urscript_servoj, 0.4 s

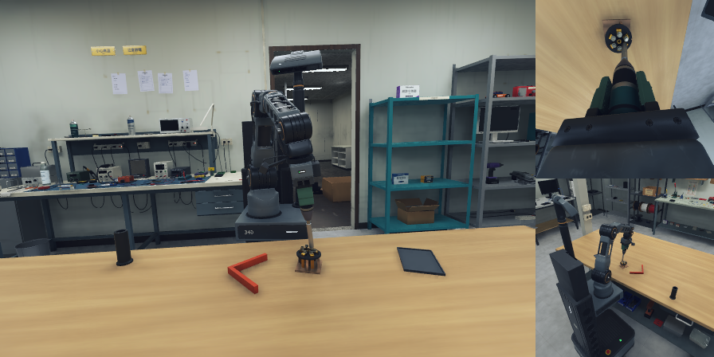R joints -19 18 96 10 72 -75, 463 168 208, -14 13 -98, -99 -2 14, 35. Torso joints 405. Base. Camera 1158 143 369, -98 -11 -15, -10 99 -4
servoj([-0.3258, 0.3138, 1.6749, 0.1670, 1.2518, -1.3167])
rq_move(159)
set_torso([0.405])
set_base([0.000, 0.000, 0.0000])

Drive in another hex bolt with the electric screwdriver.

servoj([-0.3371, 0.3016, 1.6869, 0.1494, 1.2403, -1.2999])
rq_move(255)
set_base([0.000, 0.000, 0.0003])
